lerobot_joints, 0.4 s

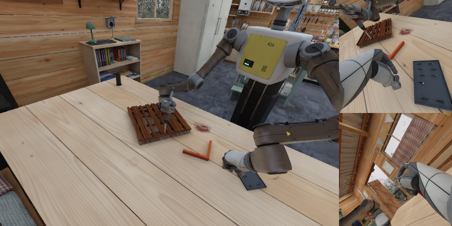R joints 35 10 -10 69 130 -47 -20, 713 30 231, -16 97 20, 92 8 38, 0, tips 25 81 121, 25 86 104, 6 46 78, -12 38 73. L joints 52 56 -56 78 108 -75 -57, 618 327 62, -23 8 -97, -9 99 11, 0, tips 18 -40 122, 19 -61 124, 7 -47 80, -11 -43 71. Torso joints 730. Base. Camera 1104 475 605, -50 -65 -57, -83 55 9
{"right_j1.pos": 34.9, "right_j2.pos": 10.5, "right_j3.pos": -9.6, "right_j4.pos": 68.7, "right_j5.pos": 129.5, "right_j6.pos": -47.2, "right_j7.pos": -19.6, "right_grip.pos": 0, "right_thumb_x.pos": 24.8, "right_thumb_y.pos": 81.4, "right_thumb_z.pos": 121.0, "right_index_x.pos": 25.0, "right_index_y.pos": 85.7, "right_index_z.pos": 103.5, "right_middle_x.pos": 6.0, "right_middle_y.pos": 46.0, "right_middle_z.pos": 78.4, "right_ring_x.pos": -12.1, "right_ring_y.pos": 38.3, "right_ring_z.pos": 72.5, "left_j1.pos": 51.8, "left_j2.pos": 56.0, "left_j3.pos": -55.9, "left_j4.pos": 78.1, "left_j5.pos": 107.9, "left_j6.pos": -74.8, "left_j7.pos": -57.3, "left_grip.pos": 0, "left_thumb_x.pos": 17.9, "left_thumb_y.pos": -40.2, "left_thumb_z.pos": 122.5, "left_index_x.pos": 19.5, "left_index_y.pos": -61.3, "left_index_z.pos": 123.8, "left_middle_x.pos": 6.9, "left_middle_y.pos": -46.8, "left_middle_z.pos": 80.2, "left_ring_x.pos": -10.7, "left_ring_y.pos": -43.4, "left_ring_z.pos": 71.0, "t1.pos": 729.5, "forward.pos": 0.0, "left.pos": 0.0, "turn_left.pos": 0.0}

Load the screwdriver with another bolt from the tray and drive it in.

{"right_j1.pos": 34.8, "right_j2.pos": 9.9, "right_j3.pos": -8.8, "right_j4.pos": 67.4, "right_j5.pos": 130.1, "right_j6.pos": -48.0, "right_j7.pos": -20.2, "right_grip.pos": 0, "right_thumb_x.pos": 28.2, "right_thumb_y.pos": 96.1, "right_thumb_z.pos": 108.9, "right_index_x.pos": 24.9, "right_index_y.pos": 79.3, "right_index_z.pos": 102.9, "right_middle_x.pos": 5.9, "right_middle_y.pos": 46.8, "right_middle_z.pos": 75.0, "right_ring_x.pos": -12.4, "right_ring_y.pos": 40.6, "right_ring_z.pos": 68.8, "left_j1.pos": 52.8, "left_j2.pos": 57.2, "left_j3.pos": -58.6, "left_j4.pos": 78.5, "left_j5.pos": 107.1, "left_j6.pos": -85.6, "left_j7.pos": -70.0, "left_grip.pos": 0, "left_thumb_x.pos": 18.5, "left_thumb_y.pos": -40.5, "left_thumb_z.pos": 122.7, "left_index_x.pos": 19.3, "left_index_y.pos": -60.8, "left_index_z.pos": 124.1, "left_middle_x.pos": 6.3, "left_middle_y.pos": -47.0, "left_middle_z.pos": 79.9, "left_ring_x.pos": -10.7, "left_ring_y.pos": -43.6, "left_ring_z.pos": 70.8, "t1.pos": 730.0, "forward.pos": 0.0, "left.pos": 0.0, "turn_left.pos": 0.0}
